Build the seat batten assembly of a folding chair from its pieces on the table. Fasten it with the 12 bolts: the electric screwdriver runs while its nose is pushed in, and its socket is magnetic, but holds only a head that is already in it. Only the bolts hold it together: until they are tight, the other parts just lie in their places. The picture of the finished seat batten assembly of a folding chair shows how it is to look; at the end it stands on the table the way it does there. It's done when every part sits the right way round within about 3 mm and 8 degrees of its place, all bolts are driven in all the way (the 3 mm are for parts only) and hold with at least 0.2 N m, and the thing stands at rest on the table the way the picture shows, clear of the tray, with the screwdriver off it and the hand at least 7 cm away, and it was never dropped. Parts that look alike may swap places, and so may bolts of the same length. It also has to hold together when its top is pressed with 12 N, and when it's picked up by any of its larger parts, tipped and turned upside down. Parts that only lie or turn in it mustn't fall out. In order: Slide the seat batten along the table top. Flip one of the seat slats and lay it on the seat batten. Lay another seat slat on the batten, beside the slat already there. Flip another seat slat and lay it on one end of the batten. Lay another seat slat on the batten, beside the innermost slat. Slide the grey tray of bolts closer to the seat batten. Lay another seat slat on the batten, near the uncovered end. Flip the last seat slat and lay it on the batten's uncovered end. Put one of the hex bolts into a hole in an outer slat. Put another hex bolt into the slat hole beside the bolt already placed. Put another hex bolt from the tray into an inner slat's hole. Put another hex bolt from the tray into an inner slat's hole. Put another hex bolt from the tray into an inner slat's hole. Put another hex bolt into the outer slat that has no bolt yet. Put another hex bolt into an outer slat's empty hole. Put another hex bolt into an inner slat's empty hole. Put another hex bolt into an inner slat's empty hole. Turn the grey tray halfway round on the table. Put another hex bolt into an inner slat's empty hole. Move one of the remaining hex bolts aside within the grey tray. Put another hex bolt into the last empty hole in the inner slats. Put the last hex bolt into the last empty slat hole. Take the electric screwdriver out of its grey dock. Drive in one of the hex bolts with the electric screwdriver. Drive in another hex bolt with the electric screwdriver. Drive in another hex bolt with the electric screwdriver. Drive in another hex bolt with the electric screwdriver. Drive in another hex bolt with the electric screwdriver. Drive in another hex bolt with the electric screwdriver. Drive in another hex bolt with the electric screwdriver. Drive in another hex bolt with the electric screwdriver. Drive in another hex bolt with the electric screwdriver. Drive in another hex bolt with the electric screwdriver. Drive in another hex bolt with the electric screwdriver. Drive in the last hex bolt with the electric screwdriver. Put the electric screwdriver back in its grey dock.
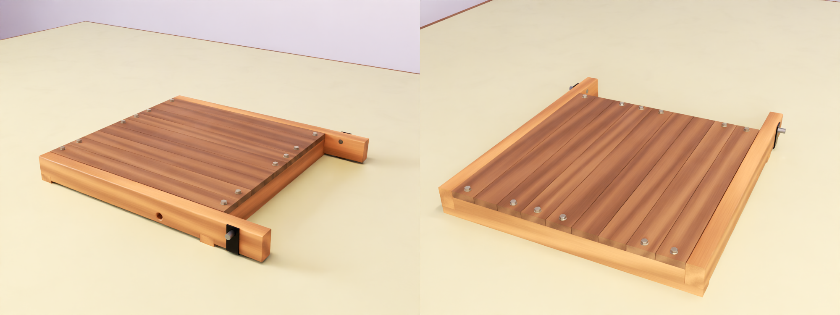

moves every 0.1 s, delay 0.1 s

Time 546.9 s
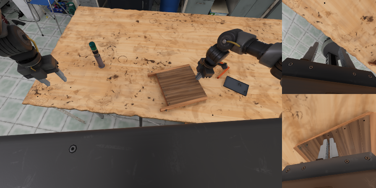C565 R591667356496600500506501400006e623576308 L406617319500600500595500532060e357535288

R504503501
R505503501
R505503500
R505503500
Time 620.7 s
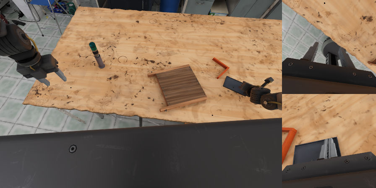C565 R675678350541562567585501447002e647579271 L406616319500600500595500532060e357535288

R500503500
R500503500
R500503500
R500500500
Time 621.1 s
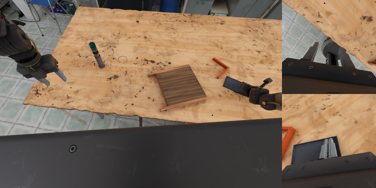C565 R675679350541562567585501447002e647580272 L406616319500600500595500532060e357535288

hold
R500500500
hold
hold
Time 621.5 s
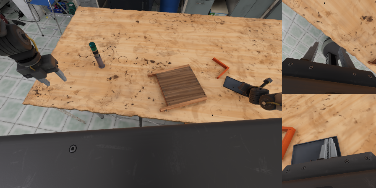C565 R675679350541562567585501447002e647580272 L406616319500600500595500532060e357535288

hold
R500500500500500500514
R500500500500500500507
hold
hold
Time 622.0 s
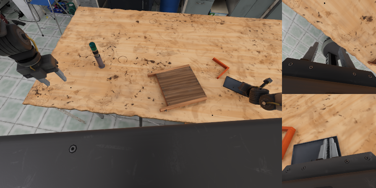C565 R675679350541562567585500447013e647580272 L406616319500600500595500532060e357535288

hold
hold
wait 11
R499497500
R498491500
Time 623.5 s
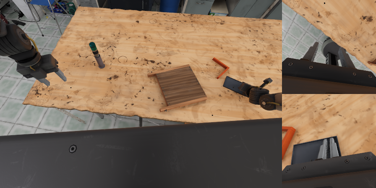C565 R675679350541562567585500447007e647579271 L406616319500600500595500532060e357535288

R495484498500501500500
R488478496
R479476496500501500500
R472477496500502500509
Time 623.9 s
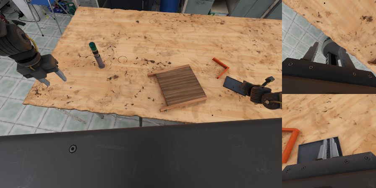C565 R673673349542562566585500447007e649575269 L406616319500600500595500532060e356535288

R469488494500502500500
R469499493500502500518
R473511493500502500500
R479516495500501500504
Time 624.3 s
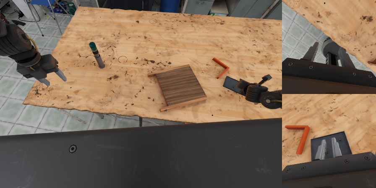C565 R659668346544562565583500444025e651572268 L406616319500600500595500532060e357535288

R488516496500501500500
R494512497
R498507498
R499503499
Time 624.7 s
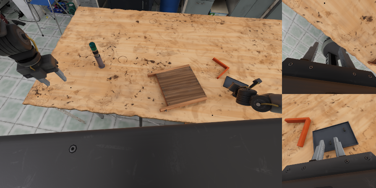C565 R654674345545562564582500443028e649577269 L406616319500600500595500532060e357535288

hold
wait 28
R500500500500500500483
R501502501500499500500
R502503503
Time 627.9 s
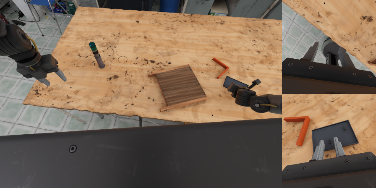C565 R654674345544562565582500443028e649577269 L406616319500600500595500532060e357535288

R503504504500498500500
R503503504
R503503502500498500500
R503503502
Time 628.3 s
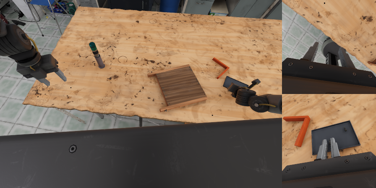C565 R655676346543562566584501445011e648578270 L406616319500600500595500532060e357535288

R502504501
R500504500
R500504500
R501504500
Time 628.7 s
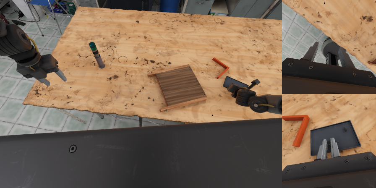C565 R656678347542562566584500446011e647579271 L406616319500600500595500532060e357535288

R500504500
R500504500
R499505500
R500500500
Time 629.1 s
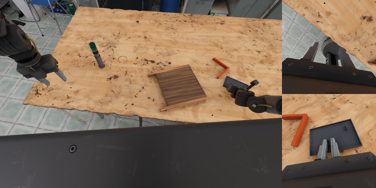C565 R656679347542562566584501446011e647580271 L406616319500600500595500532060e357535288

hold
hold
R500500500
hold
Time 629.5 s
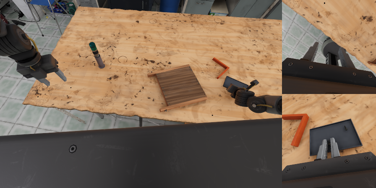C565 R656679347542562566584500446011e647580271 L406616319500600500595500532060e356535288

hold
R500500500500500500489
hold
hold
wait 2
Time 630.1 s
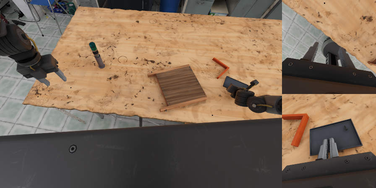C565 R656679347542562566584500446006e647580271 L406616319500600500595500532060e357535288

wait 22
R500498500
R499495500
R495490500499499502500
R488485499497499505500
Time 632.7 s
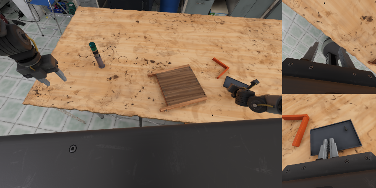C565 R655677347541563566584501446006e648578270 L406616319500600500595500532060e356535288

R478480499494499510500
R468477498491499514500
R457477498489498519500
R449479498487497522500
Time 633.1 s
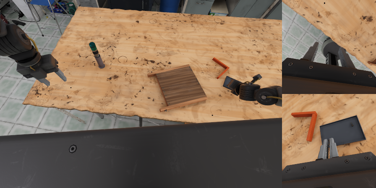C565 R643668346527576559584511447006e652569268 L406616319500600500595500532060e357535288

R445482498484499522500
R445485499481501520500
R446491498479503516500
R447496496478505511500e480504545
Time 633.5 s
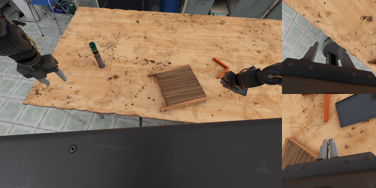C565 R621662346504592539579521443006e650566275 L406616319500600500595500532060e357535288

R448502494477507507500
R451507493476508504500
R457510493478507503500
R466511494483506501500
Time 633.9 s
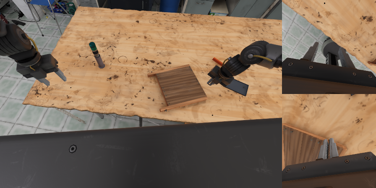C565 R601664343498600508571507430006e638570295 L406616319500600500595500532060e357534288

R478510496489504501500
R489509497494502501500
R496506498
hold
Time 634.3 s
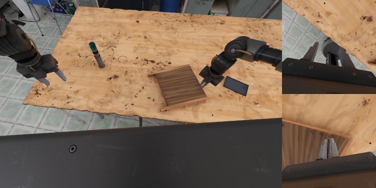C565 R595668342497600498569500427006e632573301 L406616319500600500595500532060e357535288

hold
hold
hold
hold
R500500500
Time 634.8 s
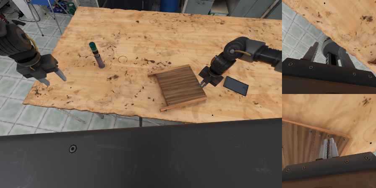C565 R595668342497600498569500427006e632573301 L406616319500600500595500532060e357535288

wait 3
R501501501
R503502502
R503503502
R503503502
R503502503
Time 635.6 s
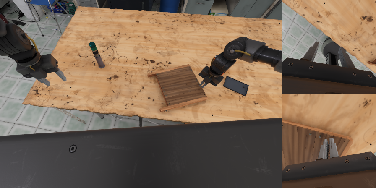C565 R595669342497600498569500427006e632573301 L406616319500600500595500532060e357535288

R503502503
R502503502
R501503500
R500503500
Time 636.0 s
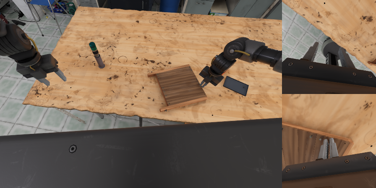C565 R597670344497600498569500427006e631574301 L406616319500600500595500532060e357535288

R500504501
R500505500
R500500500
hold
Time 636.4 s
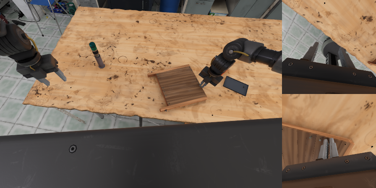C565 R597671344497600498569500427006e631575302 L406616319500600500595500532060e357535289

hold
hold
hold
hold
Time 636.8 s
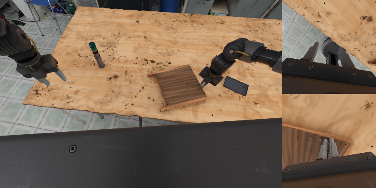C565 R597671344497600498569501427006e631574302 L406616319500600500595500532060e357535288

hold
hold
R500501500
hold
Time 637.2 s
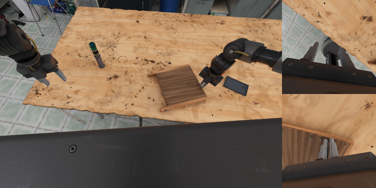C565 R597671344497600498569500427006e631574302 L406616319500600500595500532060e357535288

R499502500
hold
R498502499
hold
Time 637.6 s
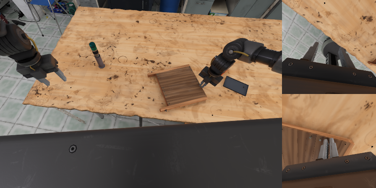C565 R597671344497600498569500427006e631574302 L406616319500600500595500532060e357535288

R498502499
R498502499499500502500
R499503499496500504500
R500502499493500507500
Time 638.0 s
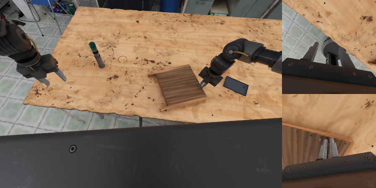C565 R596671343495600496569501427006e631575302 L406616319500600500595500532060e357535288

R500502500489500511500
R500503500487500513500
R500503500487500514500e482501518
R500502500490500511500
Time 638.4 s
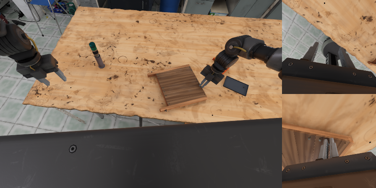C565 R596671343477595479568501427006e625575307 L406616319500600500595500532060e356534288

R500501500
hold
R500499500500500500500
hold
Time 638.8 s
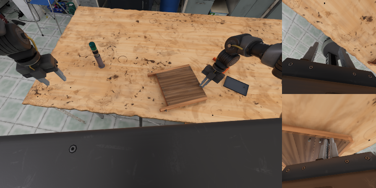C565 R596672344472593475568501427006e623575309 L406616319500600500595500532060e357534288

hold
hold
hold
R500501500
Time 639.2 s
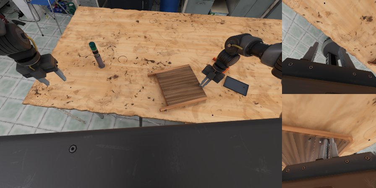C565 R596672344472593475568501427006e623575309 L406616319500600500595500532060e357534288

R500502500
hold
hold
hold
